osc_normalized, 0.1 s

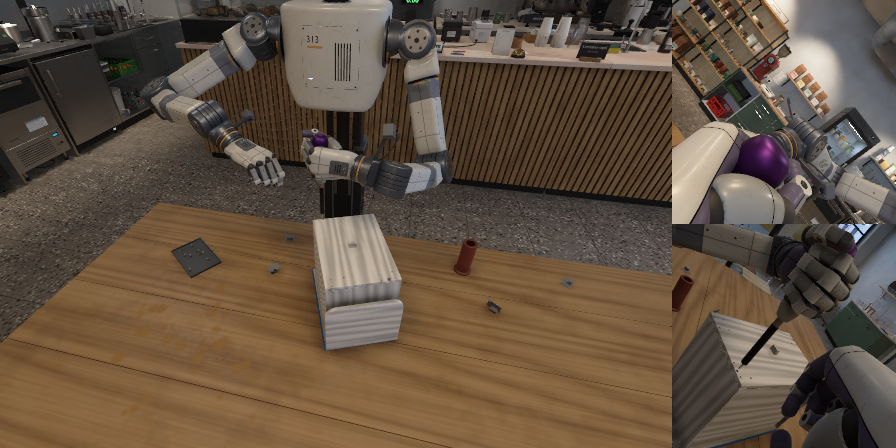R 448 -76 268, 12 32 -94, 33 88 34, 4, tips 18 33 106, 18 61 108, 7 43 74, -10 40 66, -21 40 59. L 403 8 388, -72 -69 10, -70 71 -10, 0, tips 37 -63 103, 20 -34 73, 5 -34 71, -9 -31 64, -22 -31 62. Base. Camera 1101 232 712, -77 -17 -62, -22 98 0

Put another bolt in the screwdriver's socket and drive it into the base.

[0.000, 0.000, 0.000, 0.000, 0.000, 0.000, 0.93, 0.000, 0.000, 0.000, 0.000, 0.000, 0.000, 0.000, 0.000, 0.000, 0.000, 0.000, 0.000, 0.000, 0.000, 0.000, 0.001, 0.003, -0.011, 0.000, 0.000, 0.000, 1.00, 0.000, 0.000, 0.000, 0.000, 0.000, 0.000, 0.000, 0.000, 0.000, 0.000, 0.000, 0.000, 0.000, 0.000, 0.000, 0.000, 0.000, 0.000]
